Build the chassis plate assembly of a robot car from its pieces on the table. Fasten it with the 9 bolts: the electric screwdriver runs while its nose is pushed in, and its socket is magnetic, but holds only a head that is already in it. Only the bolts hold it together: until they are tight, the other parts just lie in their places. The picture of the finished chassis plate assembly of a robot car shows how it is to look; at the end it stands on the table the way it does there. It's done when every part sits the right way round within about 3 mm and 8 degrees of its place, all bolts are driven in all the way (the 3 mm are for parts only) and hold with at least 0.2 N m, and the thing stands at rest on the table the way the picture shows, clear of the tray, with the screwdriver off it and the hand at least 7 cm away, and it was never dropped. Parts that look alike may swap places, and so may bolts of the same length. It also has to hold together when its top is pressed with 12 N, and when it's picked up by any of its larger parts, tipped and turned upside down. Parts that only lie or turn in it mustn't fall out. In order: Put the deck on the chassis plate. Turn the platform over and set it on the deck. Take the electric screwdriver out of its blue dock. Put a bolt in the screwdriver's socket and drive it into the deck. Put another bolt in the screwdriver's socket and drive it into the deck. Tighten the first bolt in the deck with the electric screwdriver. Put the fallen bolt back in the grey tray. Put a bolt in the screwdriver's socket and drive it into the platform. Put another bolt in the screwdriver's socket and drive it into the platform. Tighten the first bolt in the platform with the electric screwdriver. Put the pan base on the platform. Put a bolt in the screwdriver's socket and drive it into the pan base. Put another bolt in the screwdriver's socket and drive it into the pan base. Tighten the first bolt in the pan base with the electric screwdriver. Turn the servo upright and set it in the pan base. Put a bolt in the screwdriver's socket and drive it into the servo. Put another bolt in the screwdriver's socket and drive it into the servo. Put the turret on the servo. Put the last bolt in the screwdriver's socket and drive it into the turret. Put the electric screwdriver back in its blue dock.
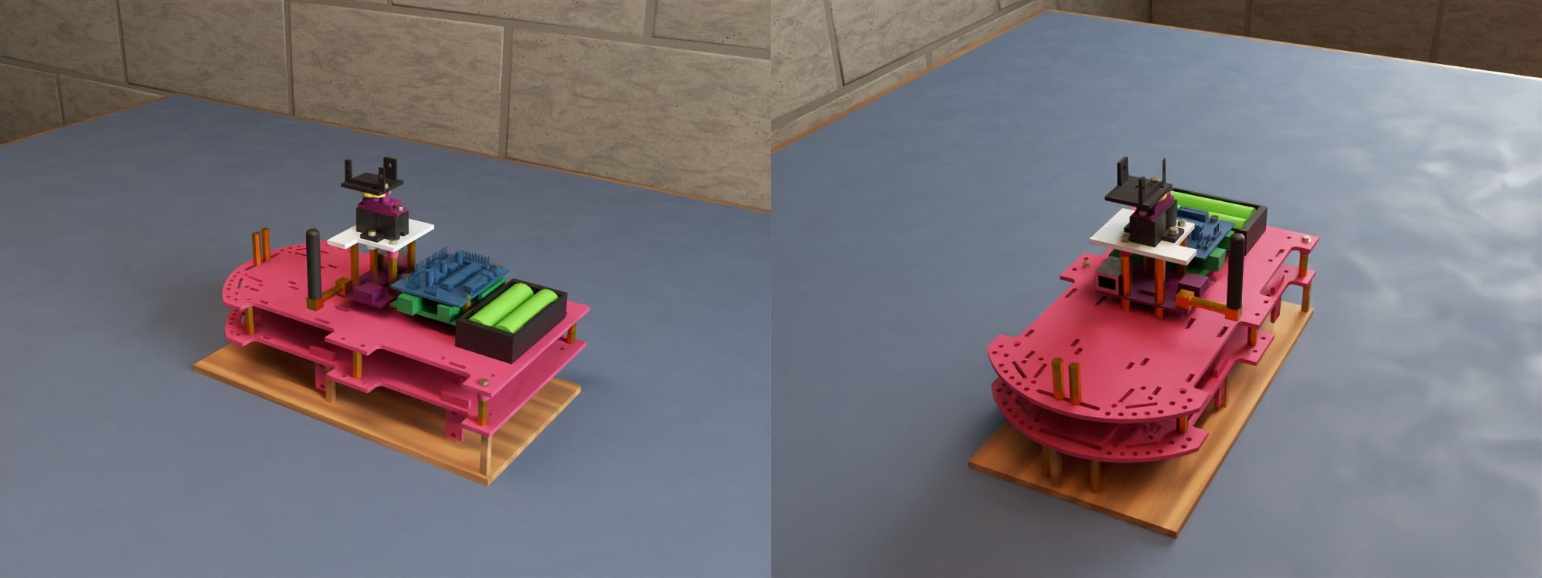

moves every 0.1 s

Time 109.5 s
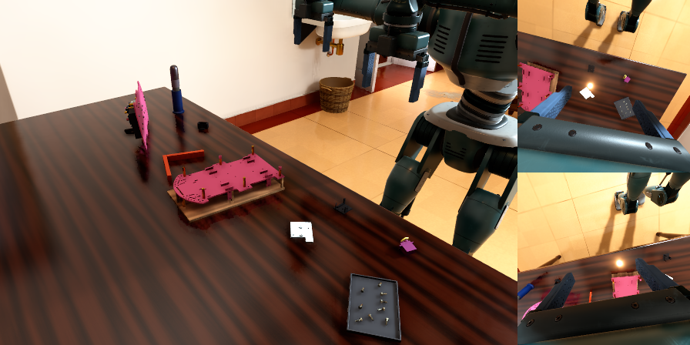C531 R541575560499600499563500422110e560552625 L572574459500600499562499421110e637527422

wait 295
R500501500 L500501500
R500504500e500504500 L500504500
R500506500e500507500 L500506500
R500504500 L500504500
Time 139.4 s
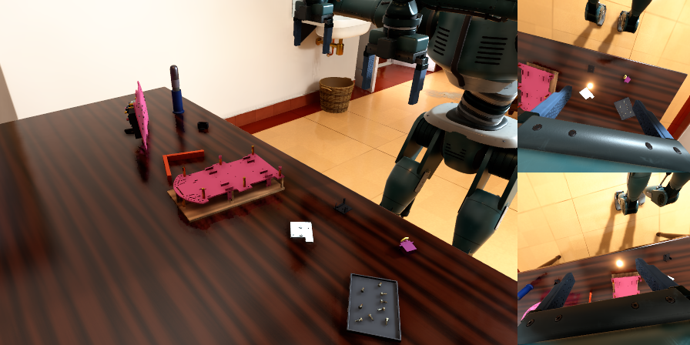C531 R541576560499600499563500422110e560553625 L572576459500600499562499421110e637528422

hold
hold
hold
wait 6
B500499500
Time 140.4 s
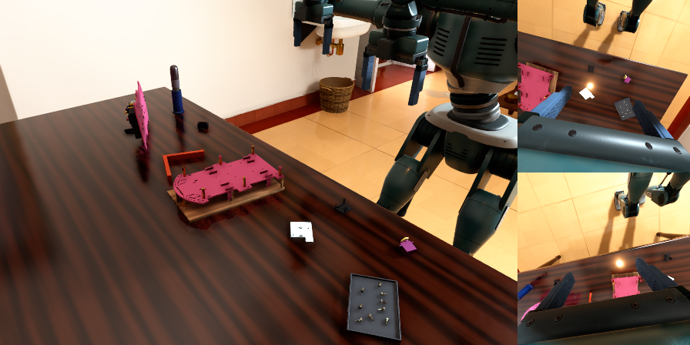C531 R541576560499600499563500422110e560553625 L572576459500600499562499421110e637528422

B502497500
B504493500
B506488500
B508484500
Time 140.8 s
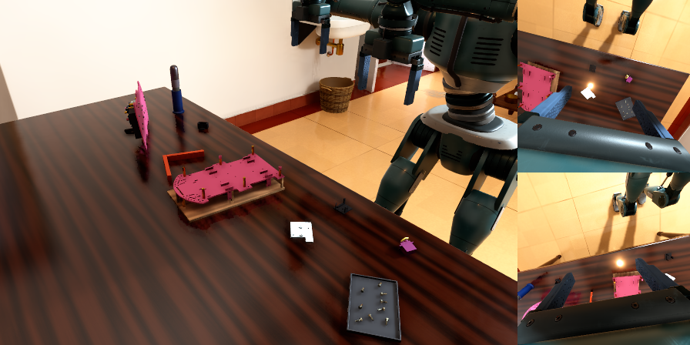C531 R538576561499600499563500422110e557553627 L569576461500600499562499421110e634528424

B511480500
B513477500
B514473500
B515471500
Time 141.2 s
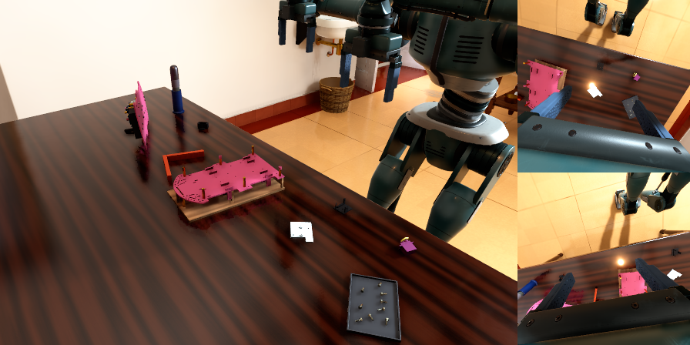C531 R528576566499600499563500422110e547553631 L559576465500600499562499421110e624528428

B517468500
B518466500
B519464500
B520463500
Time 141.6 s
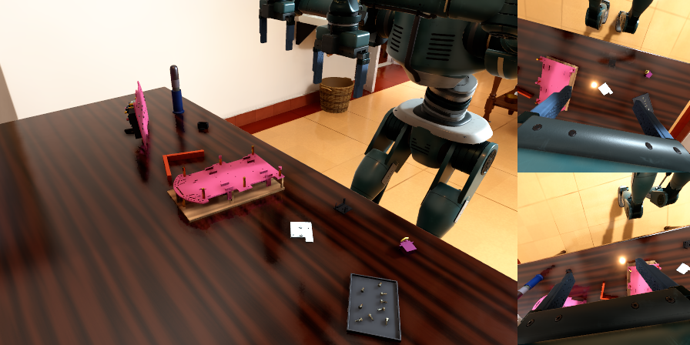C531 R513576573499600499563500422110e532553638 L544576472500600499562499421110e609528435

B520462500
B520462500
B521462500
B521462500
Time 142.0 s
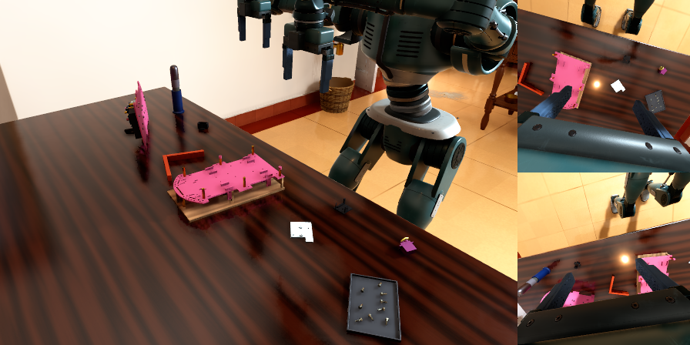C531 R495576580499600499563500422110e514553645 L527576479500600499562499421110e592528442

B520463500
B518465501
B517467501
B516469500
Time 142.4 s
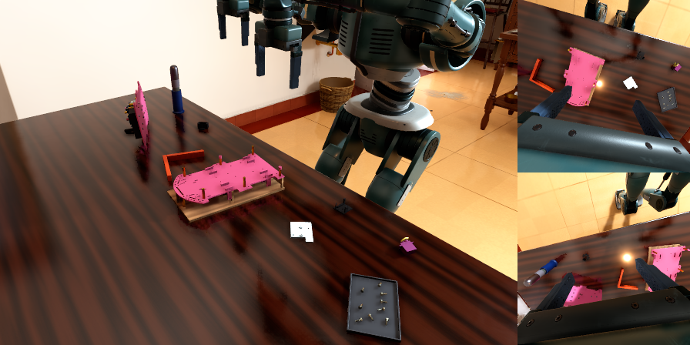C531 R479576587499600499563500422110e498553652 L511576486500600499562499421110e576528449

B515471500
B514474500
B512478500
B510482500
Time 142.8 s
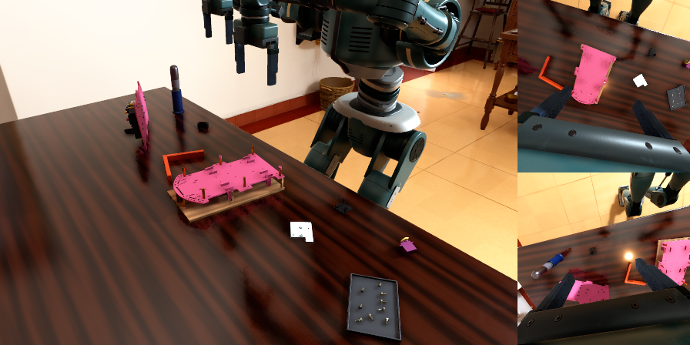C531 R467576592499600499563500422110e487553657 L499576491500600499562499421110e564528454

B508486500
B506490500
B503493500
hold
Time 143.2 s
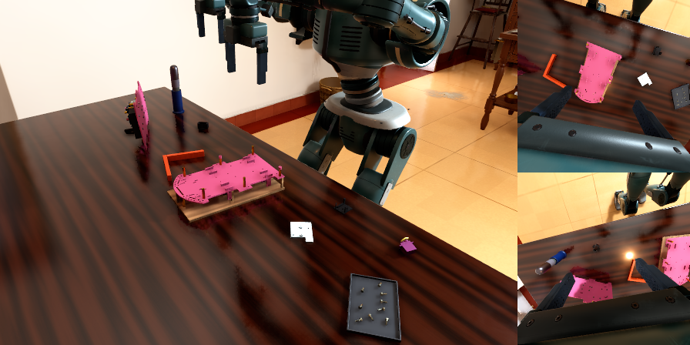C531 R462576594499600499563500422110e481553659 L494576493500600499562499421110e559528456

hold
hold
hold
hold
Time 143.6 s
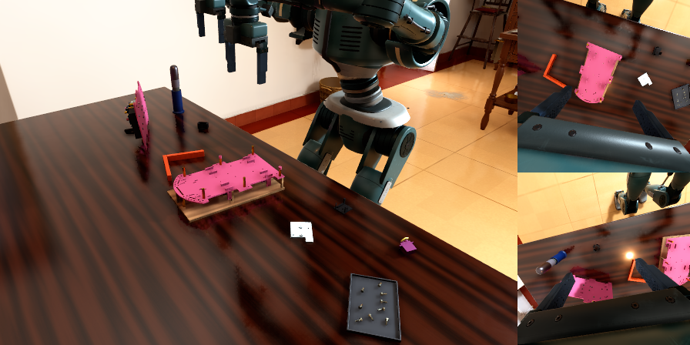C531 R463576594499600499563500422110e482553659 L494576493500600499562499421110e559528456

hold
hold
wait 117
R498501500500502500460
R492505498500507500460
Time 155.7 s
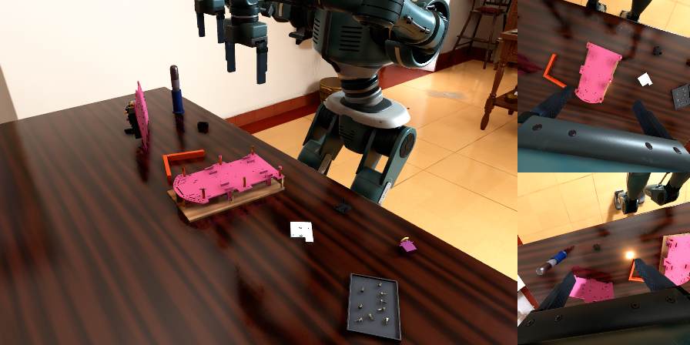C531 R462577594499600499561500421102e481553659 L494576493500600499562499421110e559528456

R484509496500514499460
R475514494501522498460
R468518492501528498460e486517484
R464521491501532499460
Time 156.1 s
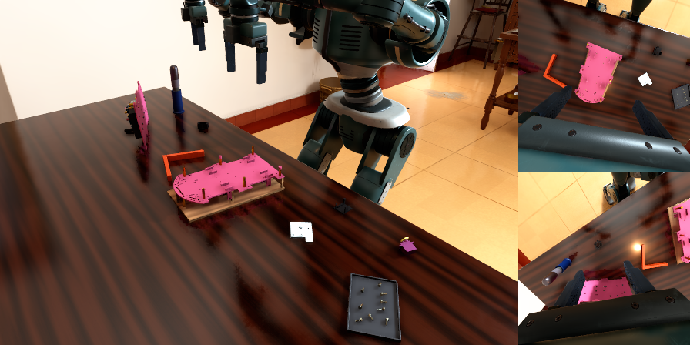C531 R450583591502600500530499405066e476560654 L494576493500600499562499421110e559528456

R463522491501533499460e488510484
R463522491502534499462e488506484
R463521491502534500500e488504483
R463521491502533500500e488504482
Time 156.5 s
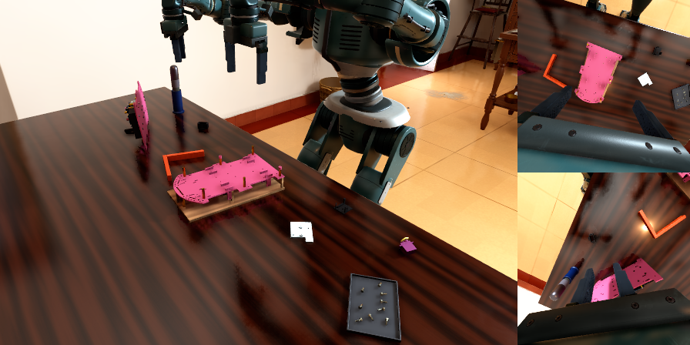C531 R435593588504600501481502402030e471563646 L494576493500600499562499421110e559528456

R462522491502533499500
R461522491502534499500e487504477
R461522491503534500500
R461521491503534500500
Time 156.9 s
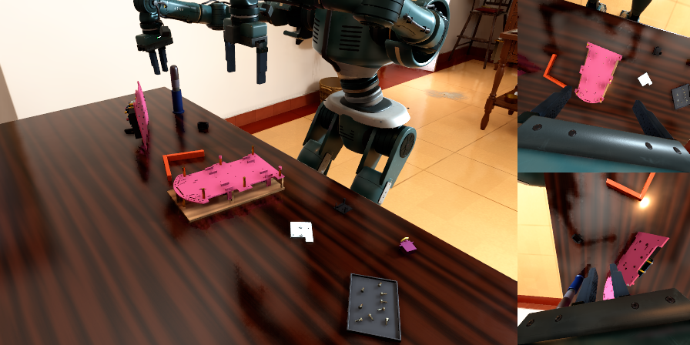C531 R419602584507600503436507423024e465566636 L494576493500600499562499421110e559528456

R463521491503533500500
R463521491503533500500
R466519491503531500500
R471516492503526500500
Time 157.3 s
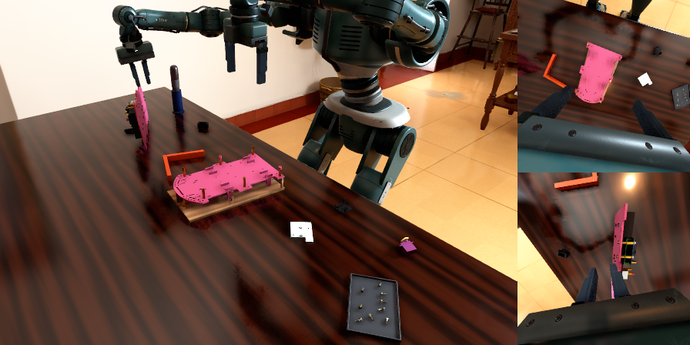C531 R405611580511599503409511461024e460568621 L494576493500600499562499421110e559528456

R476513494503521501500
R482509496502515501500
R488505498501509501500
hold
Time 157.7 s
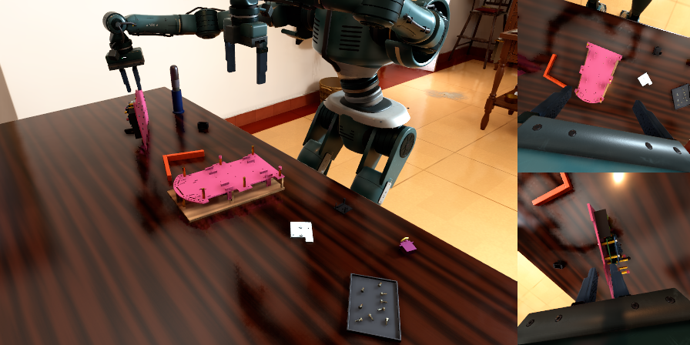C531 R398614578511599504403512480024e458567610 L494576493500600499562499421110e559528456

R498500500500501501500
hold
R500500500
hold
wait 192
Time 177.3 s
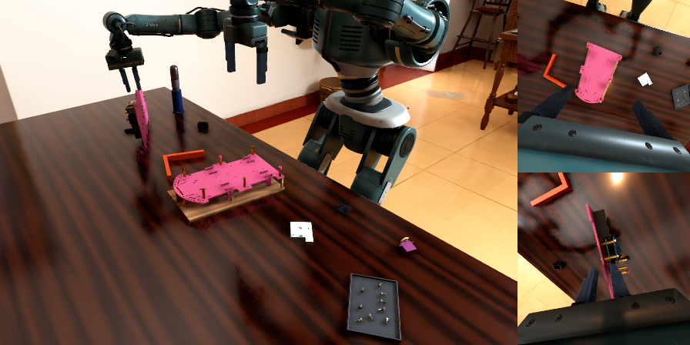C531 R398614578511599504403511480024e458567610 L494576493500600499562499421110e559528456

R501505501
R502512502500500501500
R502516502
R502516502500499501500
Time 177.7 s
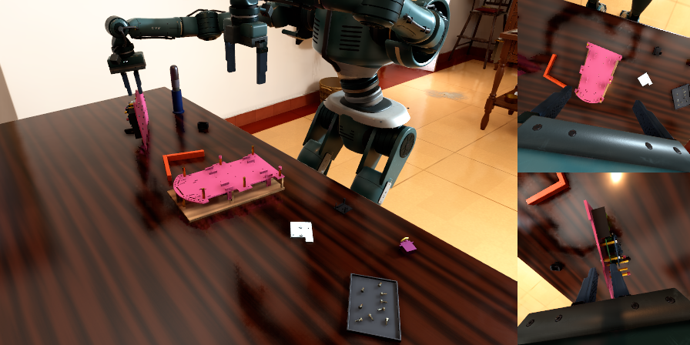C531 R399618578510599504403510480024e459569612 L494576493500600499562499421110e559528456

R501514501
R501512501
R501508500
hold
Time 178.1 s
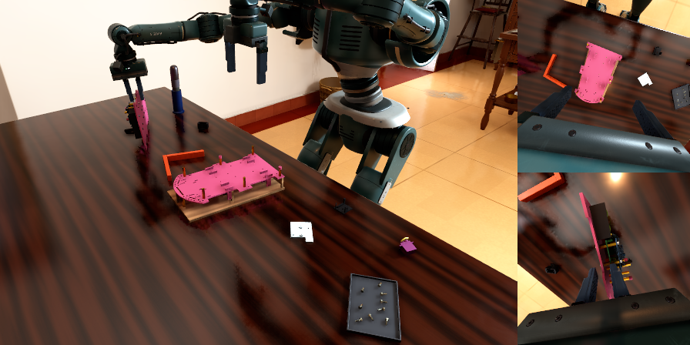C531 R399624579509600504403510479024e459571613 L494576493500600499562499421110e559528456

hold
R500500500500500500476
hold
hold
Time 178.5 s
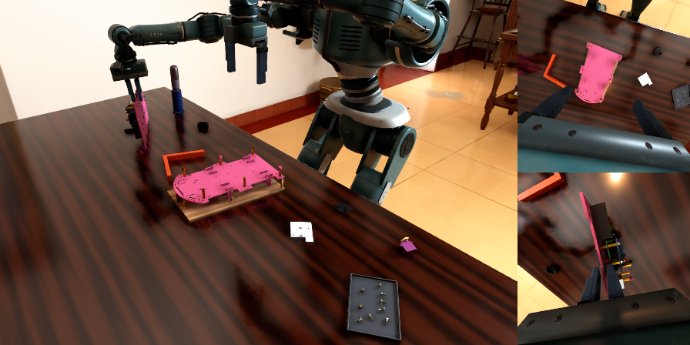C531 R399624579509600504403510479008e459572613 L494576493500600499562499421110e559528456

hold
hold
hold
hold
hold
hold
R500499500500500500500
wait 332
R500498500 L500501499501499500460
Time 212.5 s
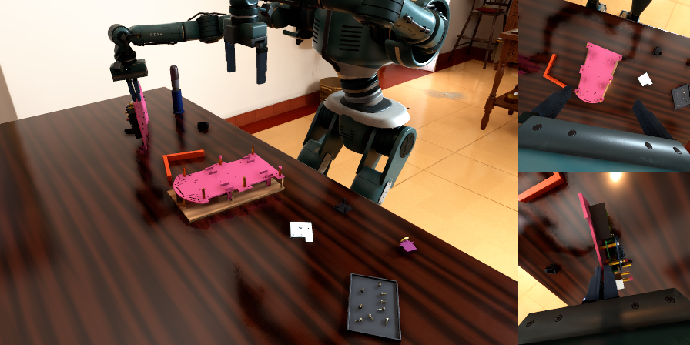C531 R399624579509600504403510479003e459572613 L494576493500600499562499421110e559528456

R500490500 L502506497503495502460
R501481500500501500500 L503513493506491505460
R503473498500506502500 L505521489511485507460
R505471496500512503500 L506526486515481508460
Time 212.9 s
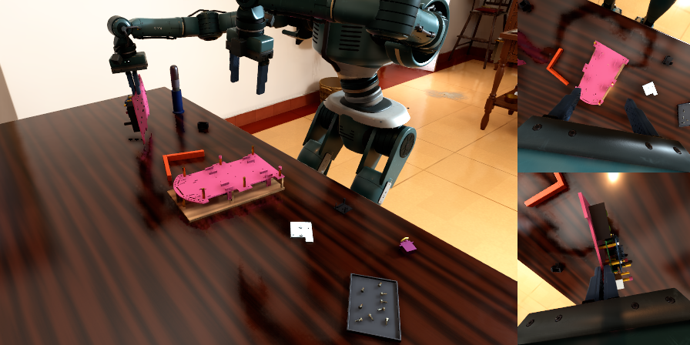C531 R400616578508600504401508486003e459570614 L495583490491599510574513434075e565533450

R505478496499518504500 L507528485517479508460
R506487496499521504500 L507528485517479507460
R507494496499522504500 L507529485518479506460
R507495495498522503500 L507529485520480505460
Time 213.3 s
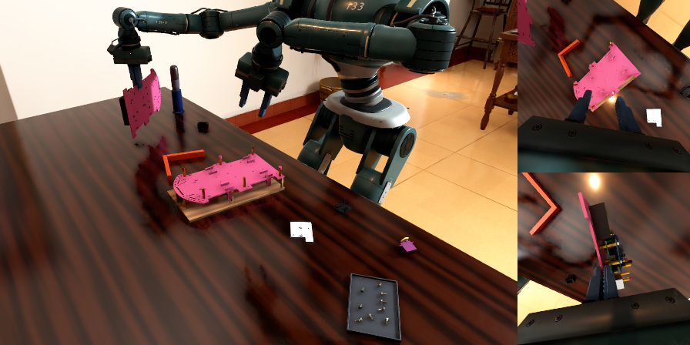C531 R403611576502600501401502517003e460569620 L498596483475592531588535466039e580546440

R508495496498522503500 L507528484521481504460
R508495495498522504500 L507527484521481503465
R508495495498523504500 L507527485522482501500
R507495495497523503500 L507527485523483500500
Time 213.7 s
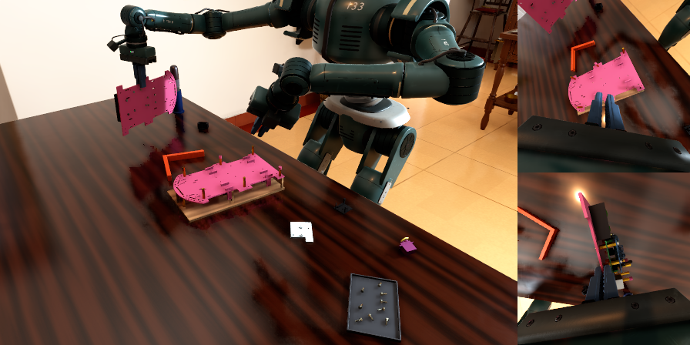C531 R406610574497600498413498549003e462571625 L501608477462578550591542504003e595559436

R507496496496522503500 L507527483523484500500
R507496496496522503500 L508527483524485499500
R508495495496522502500 L508527483525486498500
R508495495496523502500 L507527483525487498500
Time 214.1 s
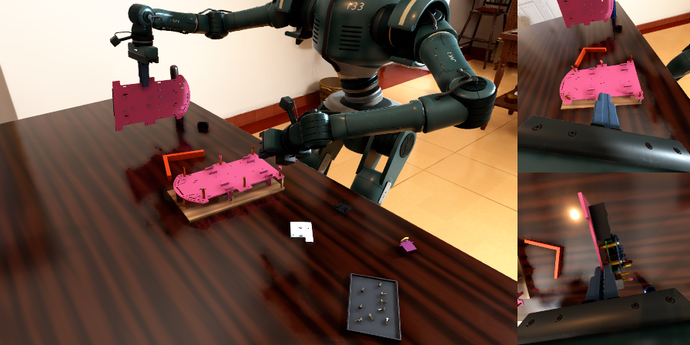C531 R409609572492599493434499575003e464572629 L504620469450558565587532538000e605571437

R508496496496523502500 L507526484525488497500
R507496496495522502500 L508525484525490496500e504524507
R507495496494522501500 L507522486523492497500
R508496496494522501500 L506520488521494497500
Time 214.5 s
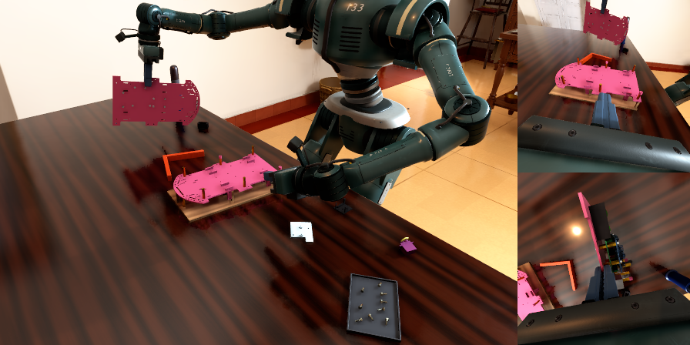C531 R412608570487599489463505593003e465573632 L507630463443535574581510558000e607582440

R509495496494522501500 L505514491515496498500
R509496496495522500500 L504509494510497498500
R509496495494521499500 L502504497
R509496496494521499500
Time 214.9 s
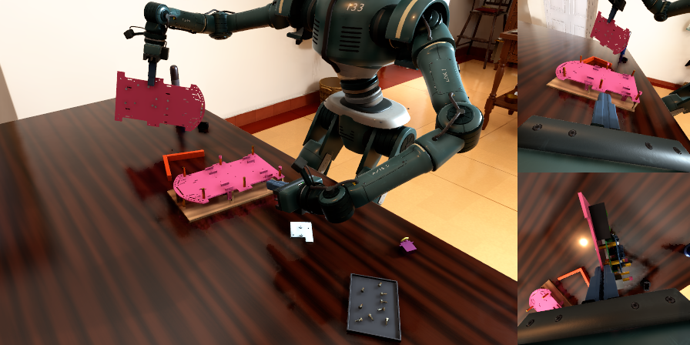C531 R415607567483598486495514599003e467574635 L509634460441527576579501562000e606587442

R510496496494521499500
R510496496495521499500
R511496496495521498500
R511496497495521497500
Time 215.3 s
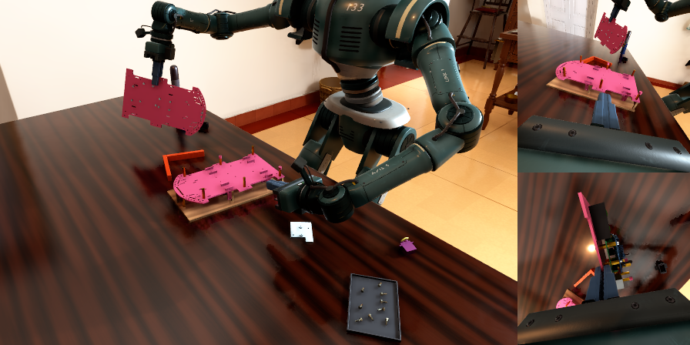C531 R419605566481597484527521594003e468574637 L509634461441527576579501562000e605587442

R511496497495521497500
R512497497495522496500
R514497497494523495500
R517497497494523494500
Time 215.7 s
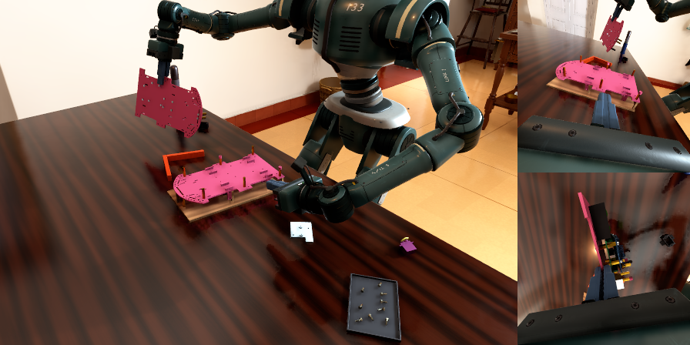C531 R425605565482597482558525577003e469575638 L509634461441527576579501562000e605587442

R519497496495523492500
R519497496496523491500
R520498497496522489500
R521498498497521488500
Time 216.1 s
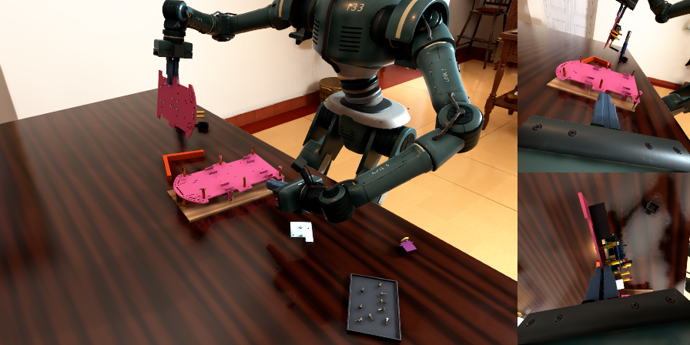C531 R433604564491598481584518551003e469576638 L509634461441527576579501562000e605587442

R523499499498519487500
R524499499499518486500
R523499500501517485500
R524499499502516484500e498495499
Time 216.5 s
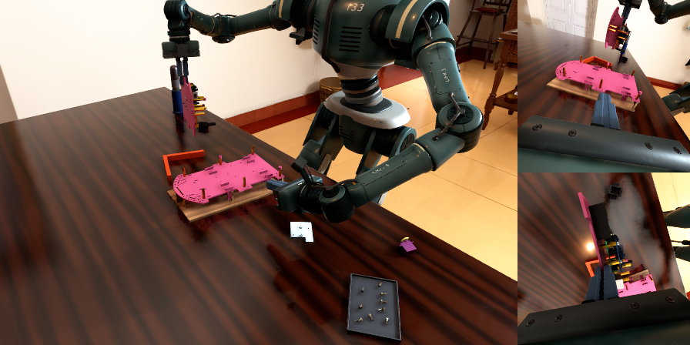C531 R443605563507598482596498527003e469577637 L509634461441527576579501562000e605587442

R524499499503516484500e498491501
R523498499504517485500e498490501 L500500500
R523499498505517485500e498493500
R522499496504515486500e498491501
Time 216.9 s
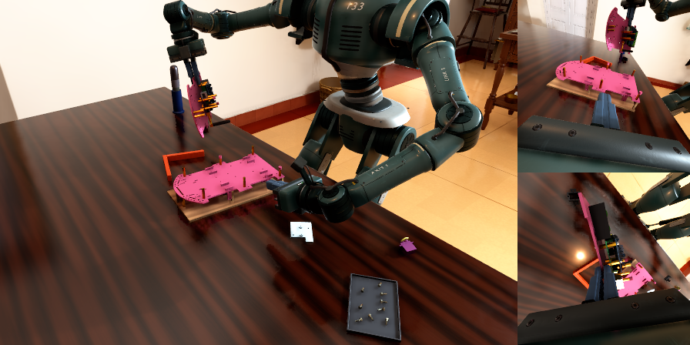C531 R453605563525596484597475501003e468574637 L509634461441527576579501561000e605587443

R517498496503510489500e497486502
R510498497501505494500e497481504
R506498497500503496500e498477505
R506498496500503496500e497471504
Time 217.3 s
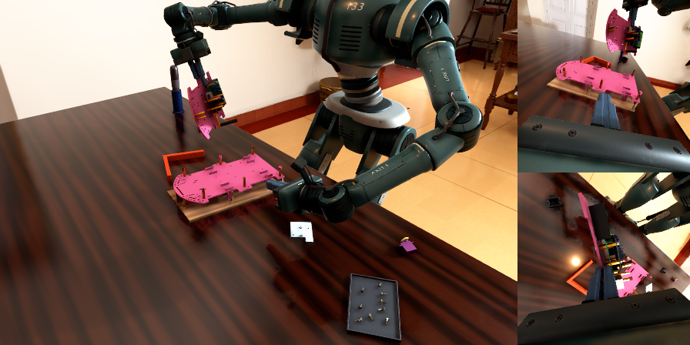C531 R457605561532593483594466492003e467566639 L509633460441527576579501562000e605587443

R506498497501503496500e498467503
R505499499501504496500e500469503 Le499500500
R506499499500504496500e500471501
R505500499500504496500e501476500 Le501502499
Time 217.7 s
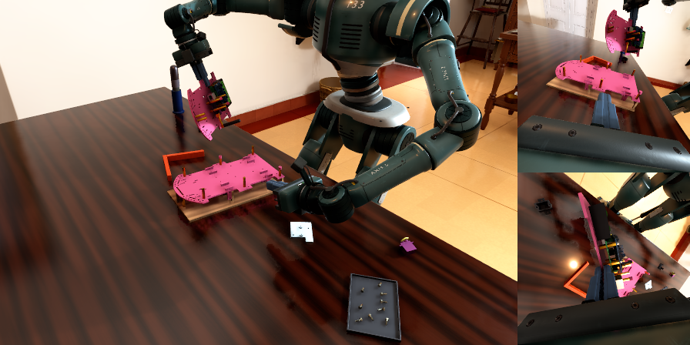C531 R460605560536592482591461486003e466554640 L509633460441527576579501562000e605587443

R507498496500505494500e500471496
R510499494501507492500e500470493
R511497491500508491500e499470491
R512499490500508491500e499475490
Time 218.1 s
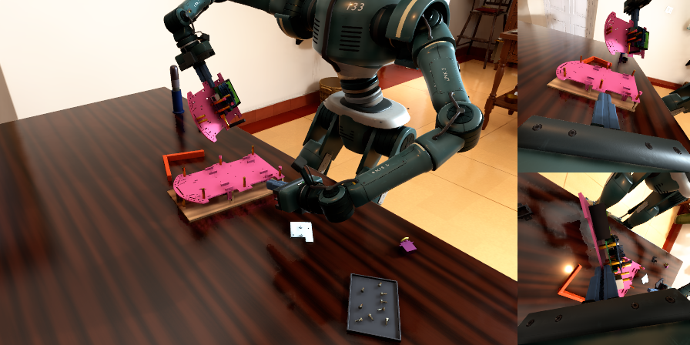C531 R464606557545587478584451477003e466542637 L509633460441527576579501562000e605587442

R513500484498510489500e498482488
R517501475496512486500e496491487
R517502469493512485500
R516503467492511485500
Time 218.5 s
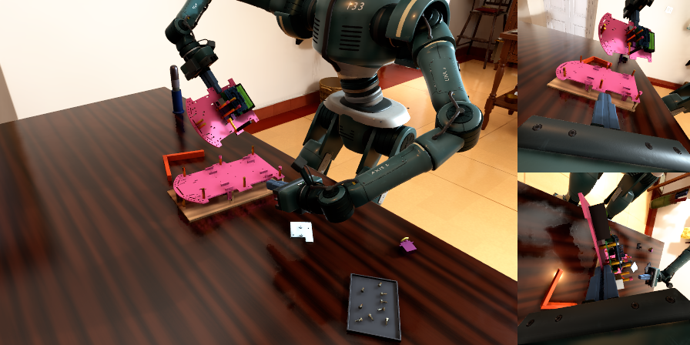C531 R471607546555575464568434468003e464537632 L509633460441527576579501562000e605587443

R515503465490510486500
R515503464490510486500
R515503465490510485500
R514503466490509485500
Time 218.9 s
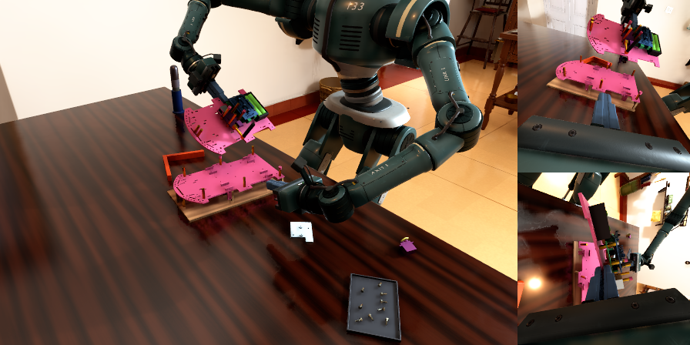C531 R478610531562556445548418469003e461544626 L509634461441527576579501562000e605587443

R513504467490508485500
R512507467489509484500
R509512469488509484500
R505517473487509485500
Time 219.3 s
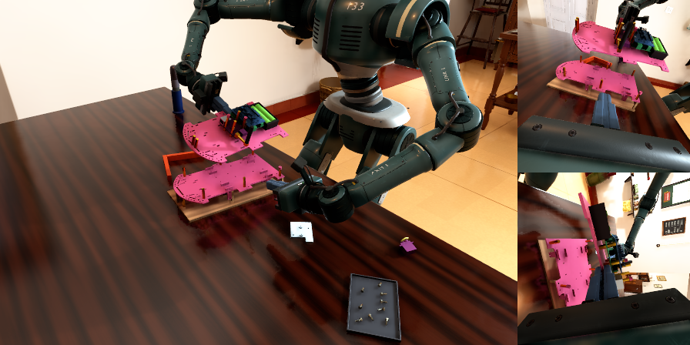C531 R482615517564532430524405478003e459556620 L509634461441527576579501562000e605587443

R501522478487510486500
R497527484487510488500
R495529488487509490500
R494529491488508491500
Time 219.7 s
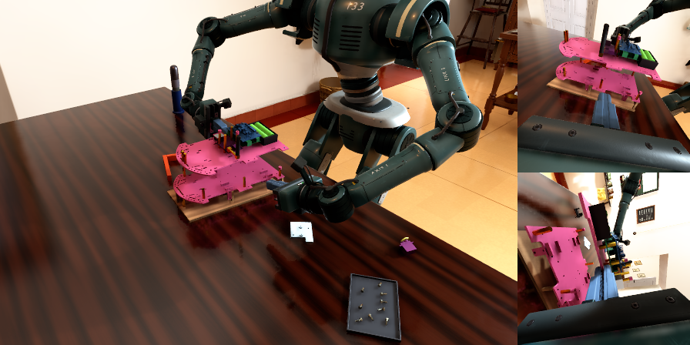C531 R481627510556509418506400493003e461575616 L509634461441527576579501562000e605587443

R495523494491506493500
R497515496493505495500
R499507498
R500502499
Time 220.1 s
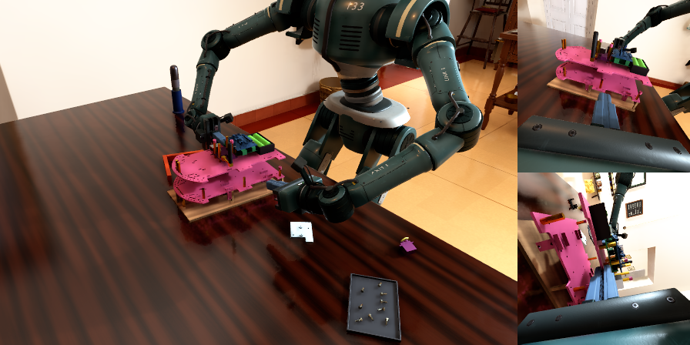C531 R479633509551500414501400500003e464586613 L509634460441527576579501562000e605587443

R500499500498500499500
hold
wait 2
R500498500
hold
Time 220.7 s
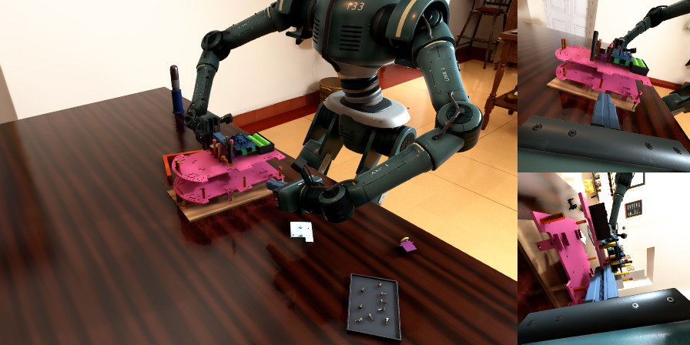C531 R479633509551499414500400501003e465586613 L509634460441527576579501562000e605587443

R500498500498500499500
hold
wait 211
R500499499
R500500496500500500500
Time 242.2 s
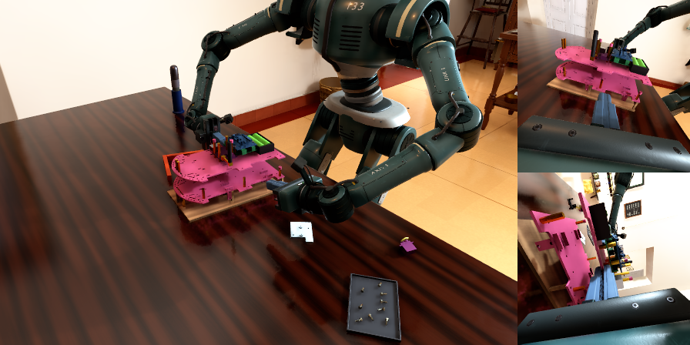C531 R479633508551499414500400502003e465586613 L509634460441527576579501562000e605587443

R500500494501499500500
R500500496
R501499499499500500500
hold
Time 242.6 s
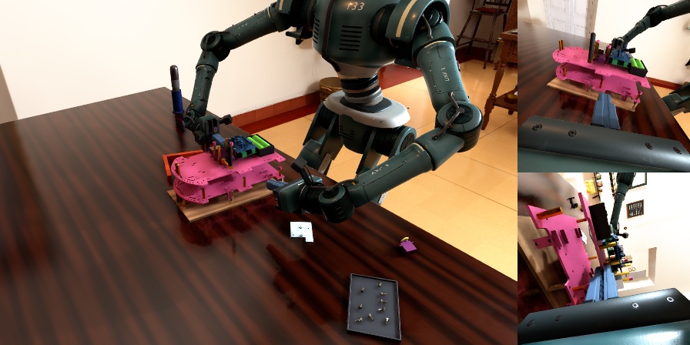C531 R479634507552501414501400500003e464586611 L509634460441527576579501562000e605587443

R500498500
hold
hold
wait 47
R500501501
